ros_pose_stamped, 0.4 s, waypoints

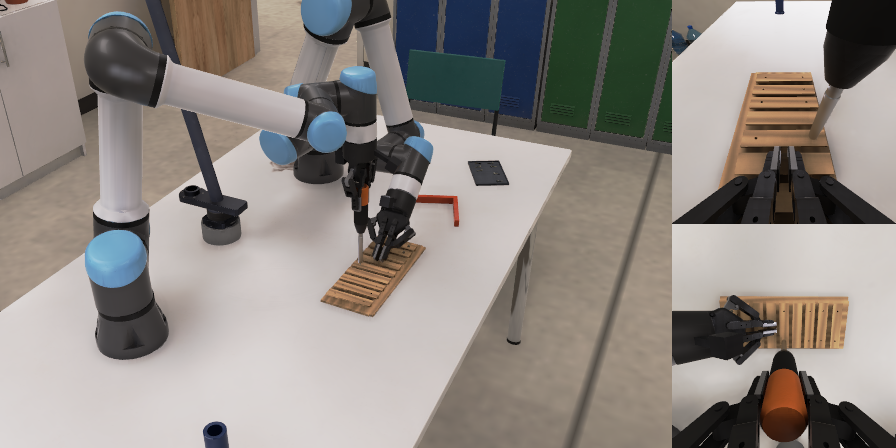R 391 15 199, 2 0 -100, -2 -100 0, 33. L 428 55 40, -1 -76 -64, -100 2 0, 8. Camera 1015 -1300 1013, -40 76 -52, 89 45 -2
right_pose: {position: {x: 0.3910, y: 0.0147, z: 0.1993}, orientation: {x: 1.000, y: -0.009, z: 0.008, w: 0.002}}
right_gripper: {position: 0.0329}
left_pose: {position: {x: 0.4282, y: 0.0550, z: 0.0402}, orientation: {x: 0.635, y: -0.647, z: 0.296, w: 0.301}}
left_gripper: {position: 0.0081}

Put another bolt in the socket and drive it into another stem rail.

right_pose: {position: {x: 0.3898, y: 0.0110, z: 0.1977}, orientation: {x: 1.000, y: -0.011, z: 0.011, w: -0.006}}
right_gripper: {position: 0.0147}
left_pose: {position: {x: 0.4279, y: 0.0539, z: 0.0344}, orientation: {x: 0.633, y: -0.650, z: 0.291, w: 0.304}}
left_gripper: {position: 0.0090}
